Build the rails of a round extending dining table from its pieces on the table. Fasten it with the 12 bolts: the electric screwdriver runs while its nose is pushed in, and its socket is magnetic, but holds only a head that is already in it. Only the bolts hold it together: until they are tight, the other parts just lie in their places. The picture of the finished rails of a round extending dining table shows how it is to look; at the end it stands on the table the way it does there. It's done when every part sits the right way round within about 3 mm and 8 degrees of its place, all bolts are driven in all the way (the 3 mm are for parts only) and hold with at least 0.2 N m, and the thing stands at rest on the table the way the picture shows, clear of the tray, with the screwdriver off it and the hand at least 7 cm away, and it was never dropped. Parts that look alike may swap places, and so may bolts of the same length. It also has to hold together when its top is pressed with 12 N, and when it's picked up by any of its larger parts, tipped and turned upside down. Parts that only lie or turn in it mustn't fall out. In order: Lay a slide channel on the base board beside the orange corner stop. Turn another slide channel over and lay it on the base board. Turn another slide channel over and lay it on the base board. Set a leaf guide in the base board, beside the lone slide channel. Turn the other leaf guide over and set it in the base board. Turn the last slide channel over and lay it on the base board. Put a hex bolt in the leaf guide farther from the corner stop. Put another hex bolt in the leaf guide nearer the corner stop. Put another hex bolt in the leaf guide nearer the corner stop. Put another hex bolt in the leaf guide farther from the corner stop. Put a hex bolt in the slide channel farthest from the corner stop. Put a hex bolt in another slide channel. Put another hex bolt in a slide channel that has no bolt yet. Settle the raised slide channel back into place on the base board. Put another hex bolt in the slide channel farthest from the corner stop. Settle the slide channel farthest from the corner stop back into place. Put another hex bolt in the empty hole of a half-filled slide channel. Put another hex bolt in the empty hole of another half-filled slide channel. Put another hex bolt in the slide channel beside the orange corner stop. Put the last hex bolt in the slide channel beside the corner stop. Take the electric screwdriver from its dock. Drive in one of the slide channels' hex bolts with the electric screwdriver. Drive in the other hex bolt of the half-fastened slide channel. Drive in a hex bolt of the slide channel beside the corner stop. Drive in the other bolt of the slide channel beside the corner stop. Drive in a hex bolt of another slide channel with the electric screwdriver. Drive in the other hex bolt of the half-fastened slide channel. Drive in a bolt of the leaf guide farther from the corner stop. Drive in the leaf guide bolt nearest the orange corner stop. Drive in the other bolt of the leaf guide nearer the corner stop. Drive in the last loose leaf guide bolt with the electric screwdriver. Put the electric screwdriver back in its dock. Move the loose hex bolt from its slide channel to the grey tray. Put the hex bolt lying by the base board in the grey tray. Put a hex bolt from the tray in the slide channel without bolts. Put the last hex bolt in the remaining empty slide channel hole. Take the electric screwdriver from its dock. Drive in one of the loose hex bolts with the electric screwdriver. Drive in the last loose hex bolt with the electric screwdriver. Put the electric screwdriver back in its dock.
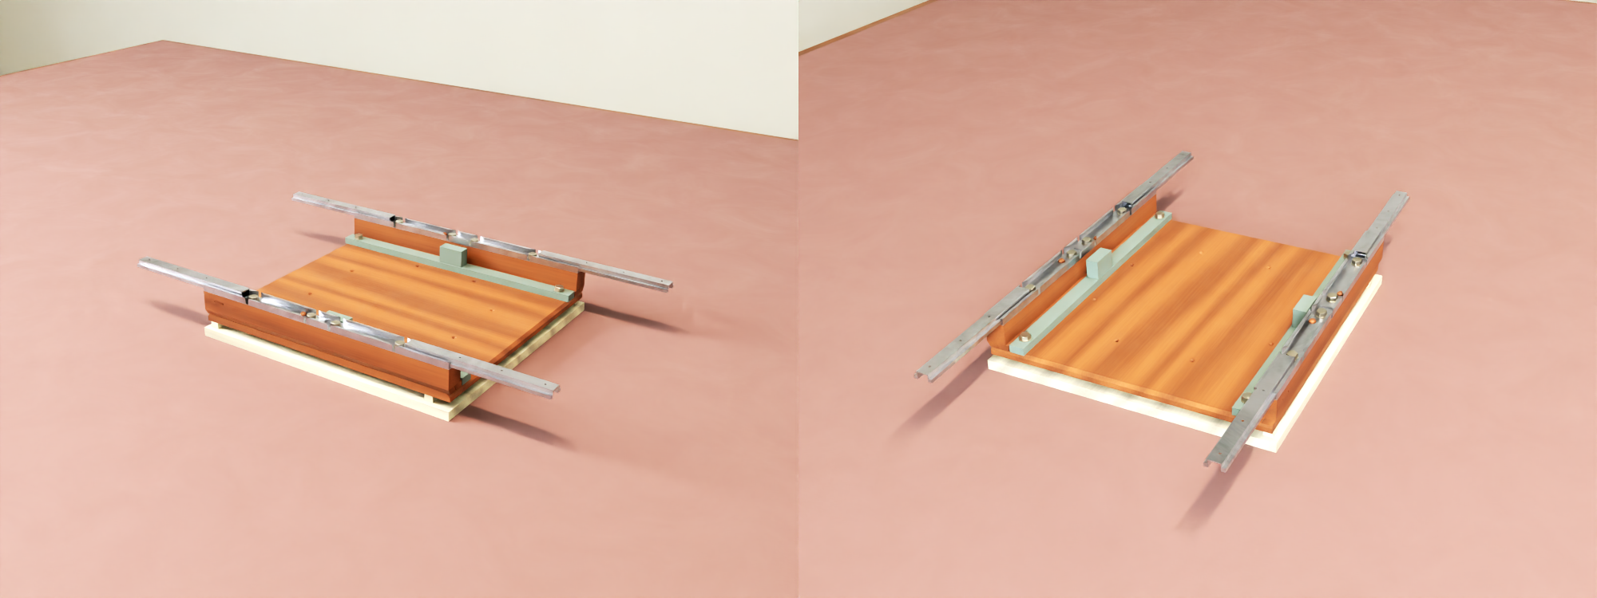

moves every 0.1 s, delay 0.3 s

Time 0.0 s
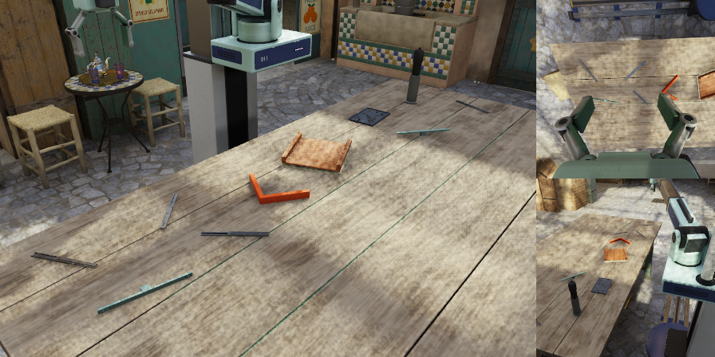C530 R415557480501600500568500573096e423506503

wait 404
R500498500
R500492500
R500483500
R500473500
R500466500e500465500
R500462500e500460500
R500462500e500460501
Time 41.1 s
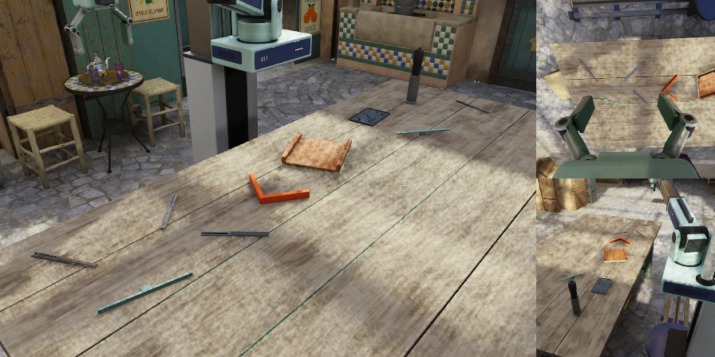C530 R415555480501600500568500573096e423505503

R500468500e500464501
R500475500e500471501
R500484500
hold
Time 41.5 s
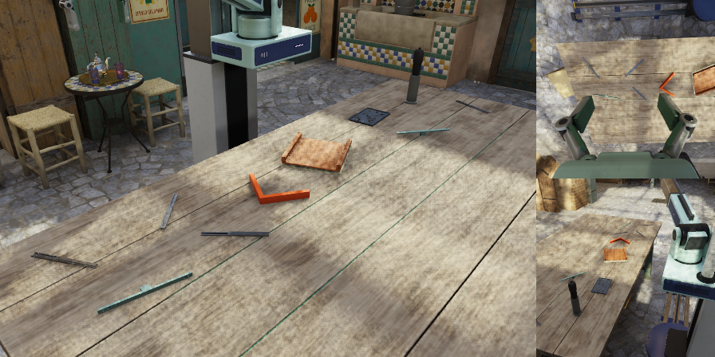C530 R415541480501600500568500573096e423491503

hold
hold
hold
hold
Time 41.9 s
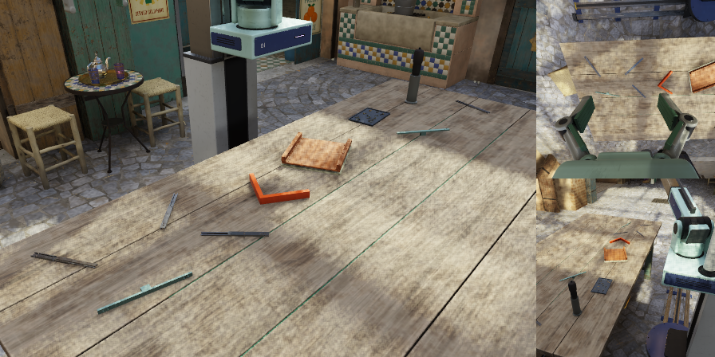C530 R415536480501600500568500573096e423487503

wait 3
B500493500
B500480500
B500464500
B500451500
B500442500
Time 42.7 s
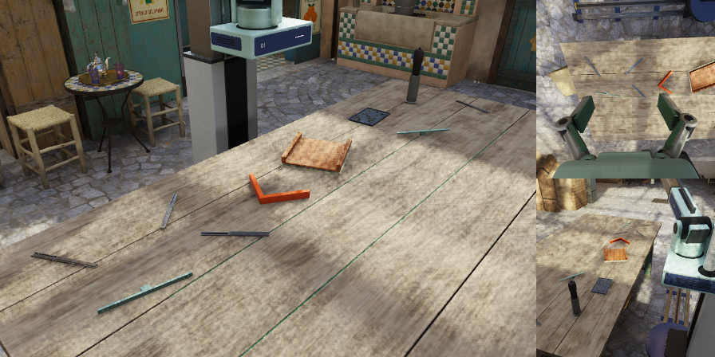C530 R415536480501600500568500573096e423487502

B500439500
B500440500
B500446501
B500456501
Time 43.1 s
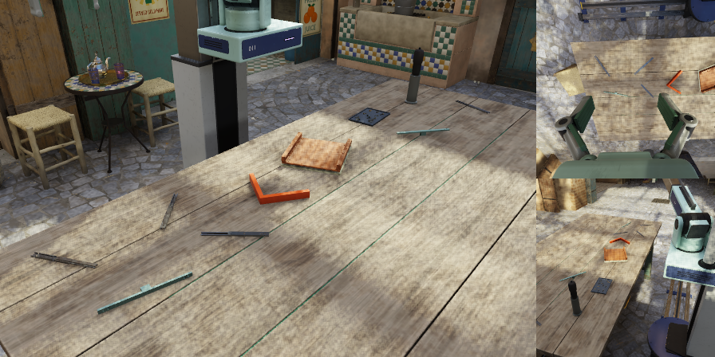C530 R403536466501600500568500573096e411486489

B500470500
B500486500
hold
hold
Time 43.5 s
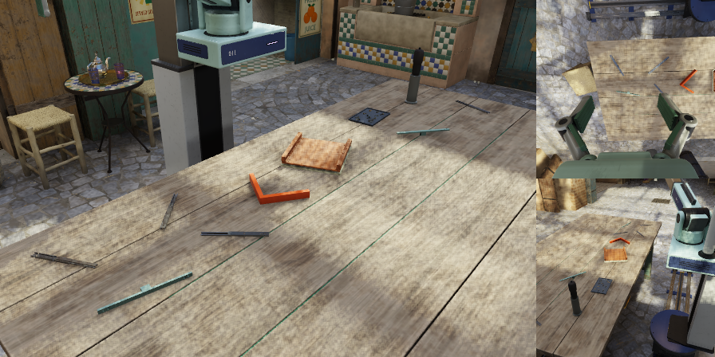C530 R386536448501600500568499573096e393486470

hold
hold
hold
hold
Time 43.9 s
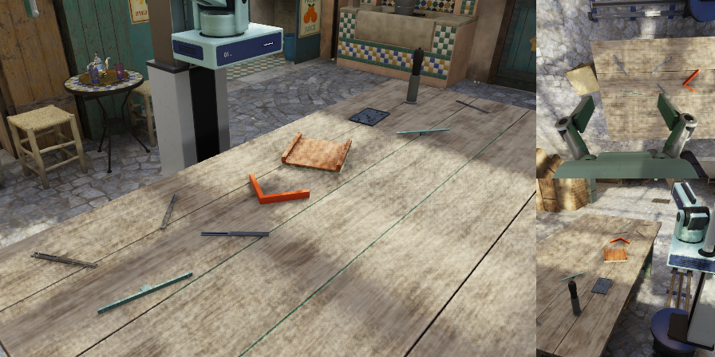C530 R385536447501600500568500573096e393486470

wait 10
R500502500500500500460
R500511498500498500460
R500524496500496500460
R500541493500494500460
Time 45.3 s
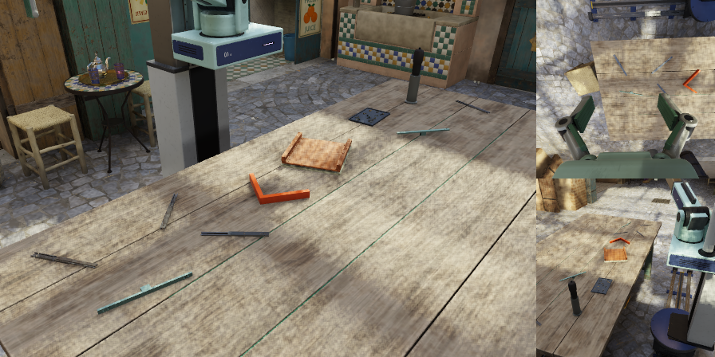C530 R385536447501600500568500573096e393486470

R500553491500493500477
R500560490500492500500
R500564489500491500500
R501565489500490500500
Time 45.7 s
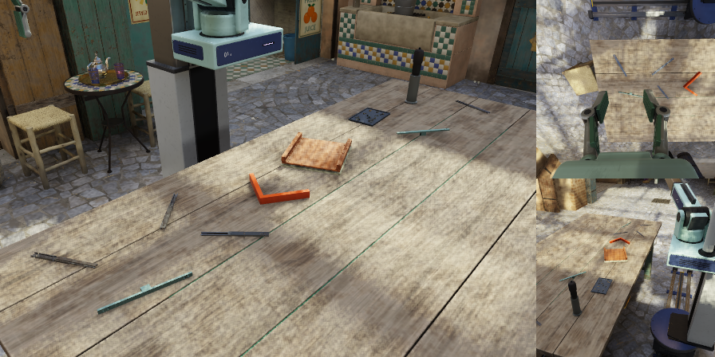C530 R385542446501600500566500575056e393492469

R501565489500490500500
R501565489500490500500
R500565489500490500500
R500566489499491500500
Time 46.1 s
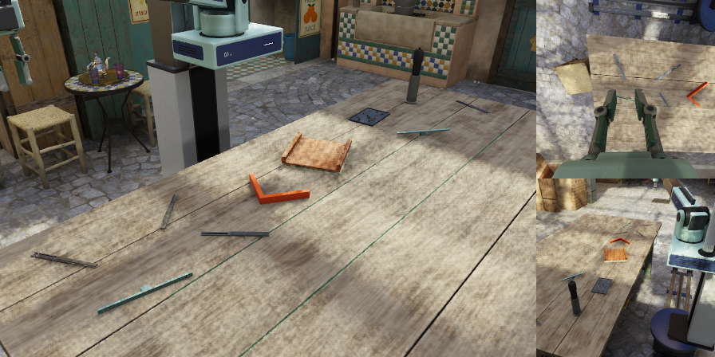C530 R385563442501600500558499582030e393510466

R501566489499491500500
R501566489499491500500
R501565489500490500500
R501565489500490500500
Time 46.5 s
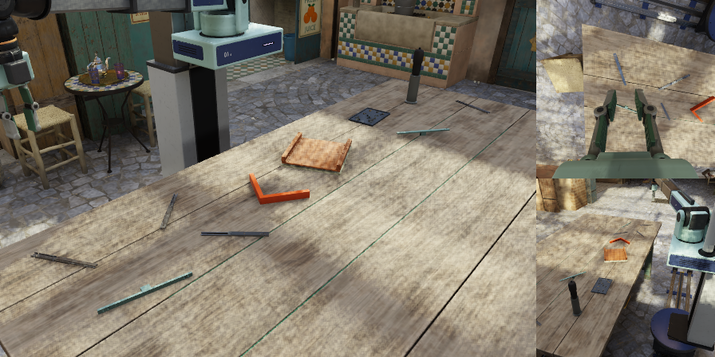C530 R385584439501600500548499588030e393530462

R501564490500490500500
R501565490500491500500
R500564491500491500500
R500560492500493500500
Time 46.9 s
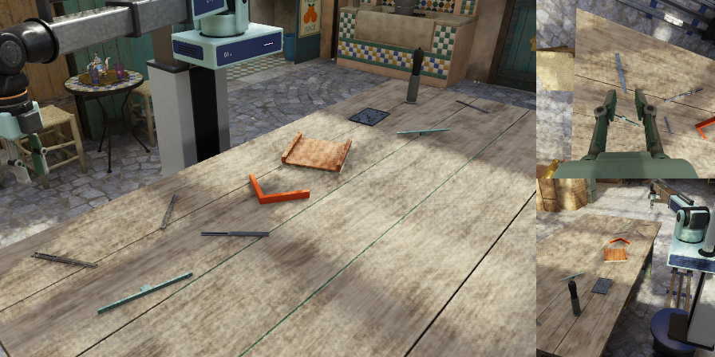C530 R385606435501600500538500592030e393549459

R500554494500494500500
R500546496
R500538498499498500500
R499528499
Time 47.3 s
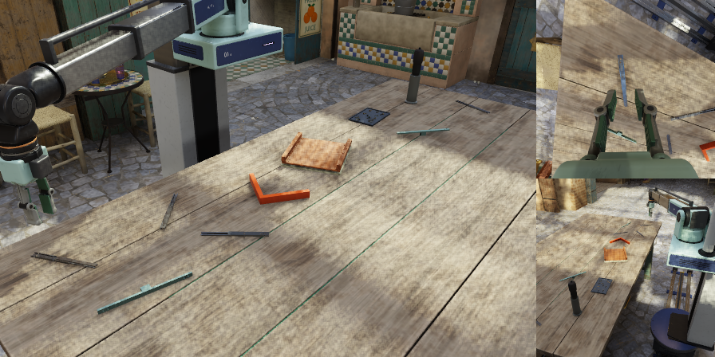C530 R386627432501600500529499596030e393568456

R500521499
hold
hold
R500501500
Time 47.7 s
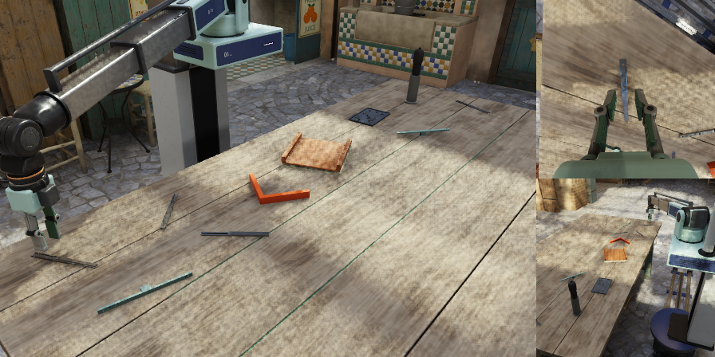C530 R386641431501600500526500597030e393580455

hold
hold
hold
hold
hold
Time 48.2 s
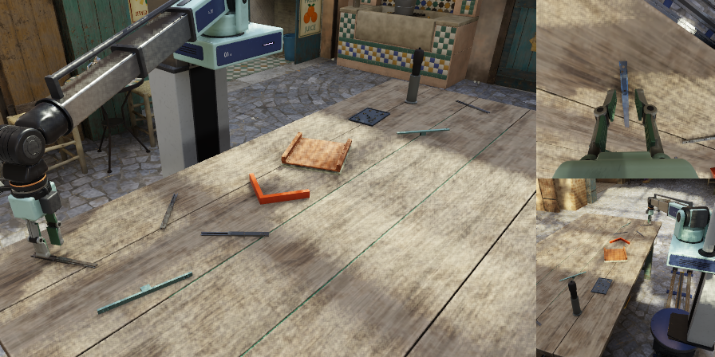C530 R386644431501600500526500597030e393583455

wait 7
R500501500
R501506499
R502511499
R502514498500499501500
R501513499
R501511499
R500508499
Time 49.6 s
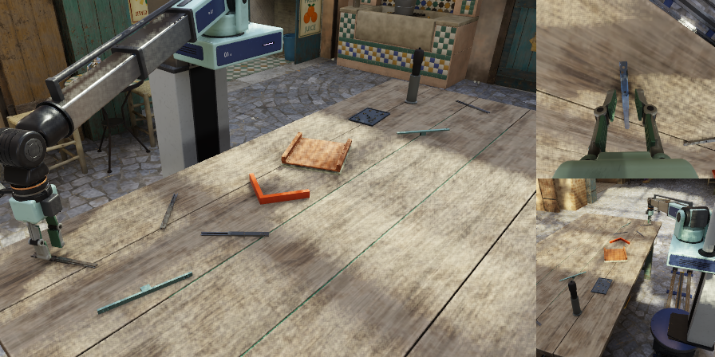C530 R386646431501600500526500597030e393584454

R500505499
hold
R500501500500500500470
hold
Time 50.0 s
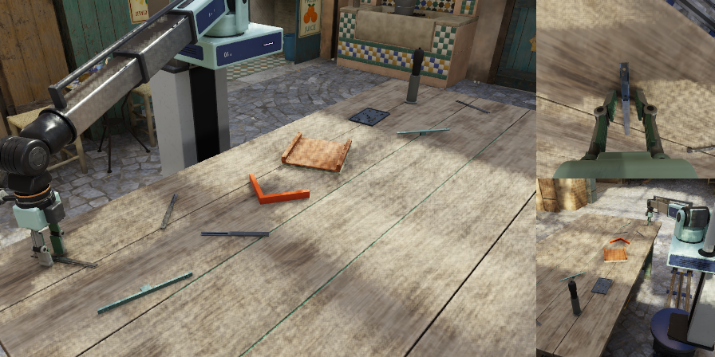C530 R386650430500600500525500597030e394588454

hold
hold
hold
R500501500500500500500
hold
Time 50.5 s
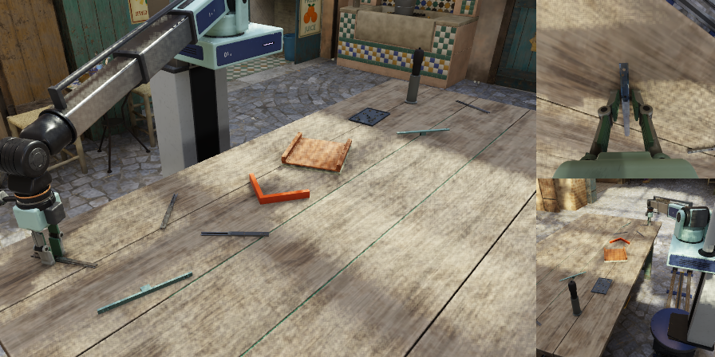C530 R386650430500600500525500597012e394588454

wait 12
R500493500
R501481500
R507466506500503500500
R515455514500506500500
R527458525500510500500
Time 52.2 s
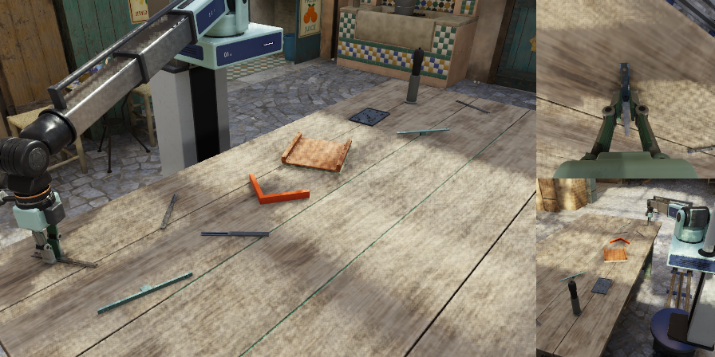C530 R386648430500600500525500597012e394587454

R537468534500514500500
R546483541500517500500
R550493544500519500500
R552497546500519499500
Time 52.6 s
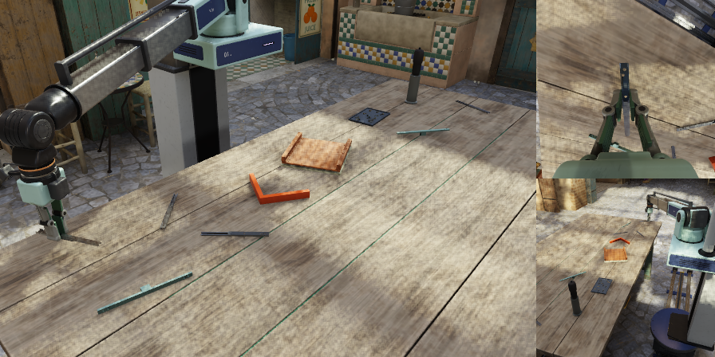C530 R392636435500600500532500595012e398577457

R552499547500519499500
R552499547500519499500
R551500547500519500500
R551500547501519500500
